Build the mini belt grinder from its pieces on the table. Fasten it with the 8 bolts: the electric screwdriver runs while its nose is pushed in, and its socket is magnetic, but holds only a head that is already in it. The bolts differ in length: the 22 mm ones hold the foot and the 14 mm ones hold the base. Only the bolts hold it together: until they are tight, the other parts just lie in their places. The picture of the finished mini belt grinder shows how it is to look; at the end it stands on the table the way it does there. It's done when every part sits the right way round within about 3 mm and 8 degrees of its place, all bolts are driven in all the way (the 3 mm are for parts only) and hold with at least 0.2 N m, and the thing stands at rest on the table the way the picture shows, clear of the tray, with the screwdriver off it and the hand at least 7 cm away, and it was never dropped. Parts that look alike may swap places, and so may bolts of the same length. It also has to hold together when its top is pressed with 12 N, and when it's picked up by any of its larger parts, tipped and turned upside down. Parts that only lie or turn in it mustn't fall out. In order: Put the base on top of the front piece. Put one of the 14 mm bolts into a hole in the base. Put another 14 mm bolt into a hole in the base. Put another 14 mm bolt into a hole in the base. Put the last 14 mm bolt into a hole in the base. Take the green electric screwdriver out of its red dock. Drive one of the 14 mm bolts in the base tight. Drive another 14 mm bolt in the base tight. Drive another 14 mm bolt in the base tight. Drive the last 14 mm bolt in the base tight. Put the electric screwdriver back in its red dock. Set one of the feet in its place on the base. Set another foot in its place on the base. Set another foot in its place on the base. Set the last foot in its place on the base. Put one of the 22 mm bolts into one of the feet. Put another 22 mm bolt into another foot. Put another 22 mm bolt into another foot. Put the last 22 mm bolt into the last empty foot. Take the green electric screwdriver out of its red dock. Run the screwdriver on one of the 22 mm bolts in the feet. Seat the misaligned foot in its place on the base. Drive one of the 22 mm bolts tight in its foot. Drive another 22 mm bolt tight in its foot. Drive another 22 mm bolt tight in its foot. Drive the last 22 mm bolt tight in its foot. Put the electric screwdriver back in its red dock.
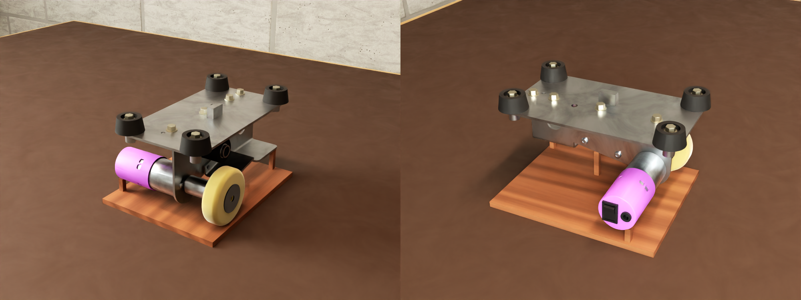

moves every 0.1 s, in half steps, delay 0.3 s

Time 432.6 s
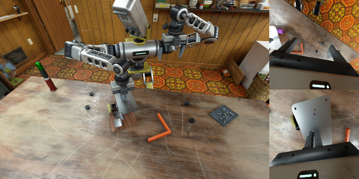C543 R484629366500600501594500533008e422572400 L550587411500600500598500520110e608565438

R482512491499500498500
R489510495
R496508498e498498501
R500506500
R500502500
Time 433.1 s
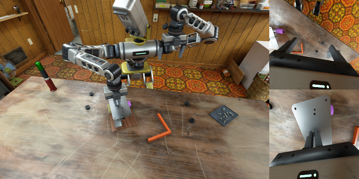C543 R477632361500600500594500533008e417575401 L550587411500600500598500520110e608565438

R501502497
R502500496
R504500495500502500500
R503500498500506500500
R503500501500510500500
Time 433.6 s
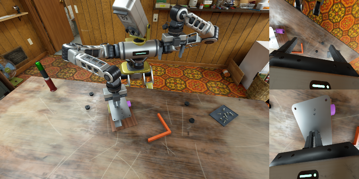C543 R477634361500600500594500533008e417575401 L550587411500600500598499520110e608565438

R501500504
R499502506499502498500
R500502507501496497500
R502502506502492499500
R502502503501488502500
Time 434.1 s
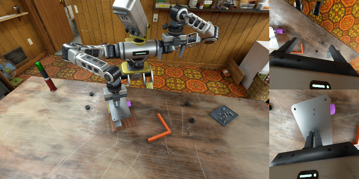C543 R477634361499600500595501531008e417575401 L550587411500600500598499520110e608565438

R503502501501488502500
R503502498502494499500
R505502497502500499500
R503502498500506500500
R502502499500508500500
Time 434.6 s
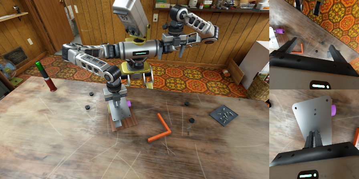C543 R477634361499600500593501535008e417575401 L550587411500600500598500520110e608565438

R501502502500510500500
hold
R501502502
R501502502499506498500
hold
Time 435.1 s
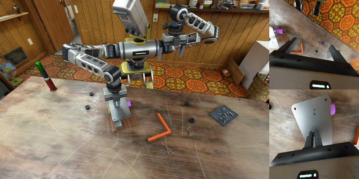C543 R477634361500600501595500532008e417575401 L550587411501600500598499520110e608565438

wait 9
R501502502500502500500
R501502502500494500500
R501502502500486500500
R501502502502488499500
hold
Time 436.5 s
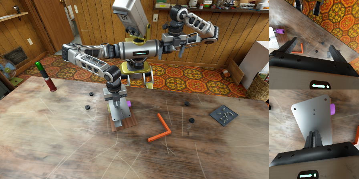C543 R477634361500600500595500531008e417575401 L550587411500600500598499520110e608565438

hold
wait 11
R503500501500500500500
R503500501500502500500
R501500502500502500514
R501500502500502500512
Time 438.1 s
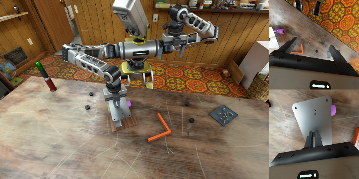C543 R477634361500600500594500535008e417576401 L550587411500600500598499520110e608565438

hold
hold
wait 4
R500500500500500500521
R500494500
R500486500
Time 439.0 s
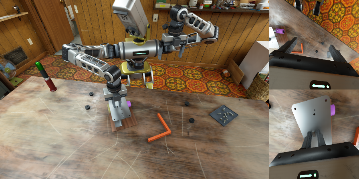C543 R477634361500600500594500534020e417576401 L550587411500600500598499520110e608565438

R500474500
R500464500
R500466500
R500476500
R500488500
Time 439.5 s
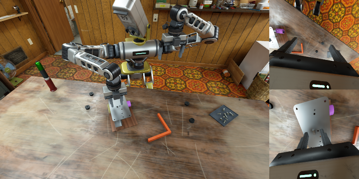C543 R477631361500600500594500534041e417575401 L550587411500600500598499520110e608565438

hold
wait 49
B500500497
R494498502500502500500 L496500498500502500500 B500500491
R485500503500504500500e489494509 L491500494500504500500 B500500484
R475500505500506500500 L484500491500506500500 B500500476
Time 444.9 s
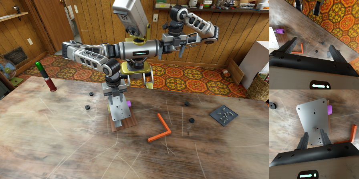C543 R477626361500600500594500534041e417573402 L550587411500600500598499520110e608565438

R471500508500506500500 L481500491500506500500 B500500468
R470500510500508500500 L480500490500506500500 B500500460
R470500510500508500500 L481500492500508500500 B500500453
R472500510500506500500 L481500492500508500500 B500500447
R475500511500506500500 L482500495500506500500 B500500441
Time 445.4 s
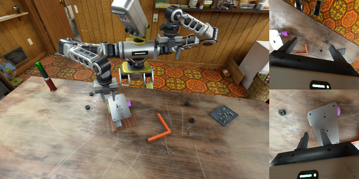C543 R464626365500600500597500523041e409573411 L542587407500600500600500510110e602565429

R477500514500506500500 L482500495500506500500 B500500435
R479500513500506500500 L484500496 B500500430
R481500513 L486500498500504500500 B500500426
R486500512502504501500 L488500499500504500500 B500500423
R488500511502504501500 L488500499500504500500 B500500420
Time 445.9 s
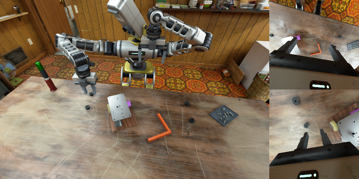C543 R434626380500600500600500496041e391574438 L520587400500600500598500483110e584564408

R489500510500504500500 L490500501500504500500 B500500418
R493500510 L493500501 B500500416
R497500507500502500500 L496500500497502501500 B500500415
R499498504 L497500501 B500500416
L499500502500500500500 B500500417
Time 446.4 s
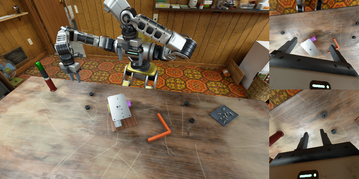C543 R403626408500600500593500464041e380576476 L492587399501600501588500452110e555564389

R501500496 B500500419
R501500494500498500500 L502500498 B500500421
R503500492 L504500496500498500500 B500500425
R504500490500498500500 L508500494 B500500429
R504500486500496500500 L510500494500496500500 B500500433
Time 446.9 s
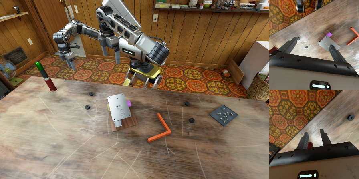C543 R385626444500600500577500436041e384576516 L466587408501600500568499426110e523564378

R503500484 L510500493 B500500438
R502500482500496500500 L509500493500496500500 B500500444
R502500477500494500500 L511500490500494500500 B500500451
R501500475500494500500 L512500487500494500500 B500500457
R502500473502494500500 L513500487500494500500 B500500464
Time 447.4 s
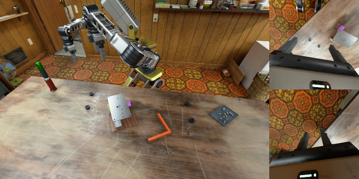C543 R379626471500600500562500421041e396575543 L450587418501600500550499414110e496564375

R501500473500494500500 L515500488500494500500 B500500472
R501500470500494500500 L514500485500494500500 B500500480
R500500468500494500500 L514500485500494500500 B500500488
R499500466500492500500 L516500484500492500500 B499500497
R500500464500492500500 L518500483500492500500 B493500509
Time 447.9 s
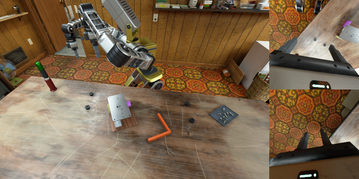C543 R378626486500600500552500414041e404574553 L442587425501600499540499408110e483565375

R502500457500490500500e495488461 L521500480500490500500 B482499523
R506498449500488500500 L528498476501488502500 B470499538
R508496445501488502500 L534498475501488502500e540500481 B459498551
R511498443501488502500 L535498476500488500500 B451498562
R515498451498490500500 L530500481500488500500e538498489 B446497569
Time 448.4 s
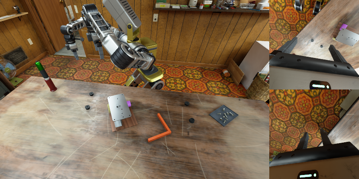C543 R380626479501600500557500418041e404572545 L448588422501600499545499411110e492566373

R514500463498492500500 L524500487500492500500 B444496572
R509500477498494500500 L515500494500494500500 B444496571
R501500492 B448497567
R496500506500500500500 L496498502500502498500 B454497560
R487502518500504500500 L484500504500506498500 B462498550
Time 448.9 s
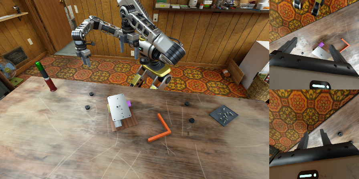C543 R414626450500600501582500443041e417571522 L497587420500600500574500432110e550566385

R478502530500508500500 L473500508500508500500 B472499537
R472500539500510500500 L467502508500510500500 B484499521
R468502544500512500500 L461502507500512500500 B497500509
R472504538500512500500 L465502507500510498500 B511500510
L486500502 B526501522
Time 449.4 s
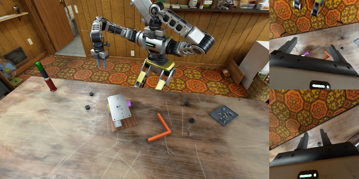C543 R440626446500600500591500459041e429571517 L527587432500600500585500447110e587566409

R506500487502496500500 L507502495500496500500 B540501536
R518500469502490498500 L522502492500492502500 B551502546
R522500466500490498500 L524500493500492500500 B557503553
R519502474500494500500 L521500497500492500500 B559503555
R515502486500496500500 L515500500 B558503554
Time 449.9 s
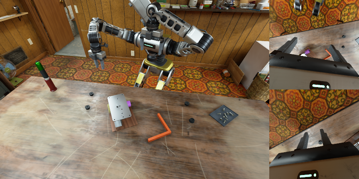C543 R436626443500600500591500458041e422572509 L524587429501600500585499447110e585565405

R505500498 L504500501 B553503549
R493498506500502500500 L496500500500502500500 B544502541
R485498515499504502500 L487500499500504500500 B531501529
R476498524497508501500 L478498501500508500500 B517500516
R467498531498510499500 L470498501500510500500
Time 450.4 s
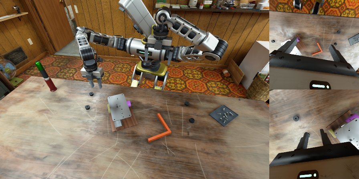C543 R443626387500600501599500485041e414572453 L531587397500600500596500472110e595565390

R467498530500510500500 L472498502500510500500
R478500522500508500500 L480500499500508500500
R488500510 L490500497
R494500504 L494500499
L497500501
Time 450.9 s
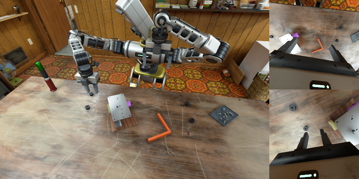C543 R439626380500600500599500484041e408573445 L527587389500600500596500470110e591565384

hold
hold
hold
hold
R500500500
hold
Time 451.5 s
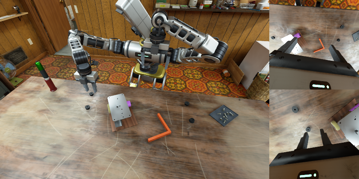C543 R437626382500600500598500482041e406573447 L526587389500600500595500469110e590564384

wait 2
E505500
E524502
E553504
E586506
E616507
E638509
E651510
E653510
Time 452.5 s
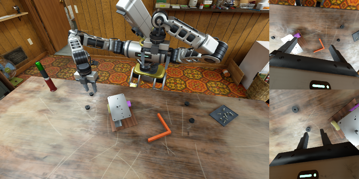C543 R437626382500600500598500482041e406573447 L526587389500600500595500469110e590565384

E645510
E625508
E597506
E562504
hold
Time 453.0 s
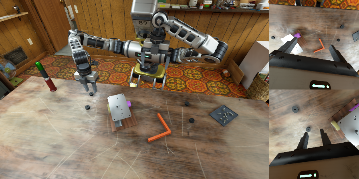C543 R437626382500600500598500482041e406573447 L526587389500600500595500469110e590565384

hold
hold
hold
hold
hold
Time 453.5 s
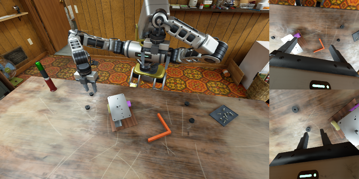C543 R437626382500600500598500482041e406573447 L526587389500600500595500469110e590565384

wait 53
L496502497500498502500
L489502492497498505500
L482504486494496509500
L477506483491494514500
L472506476488492518500
L466504469485490522500
L457502463483490525500
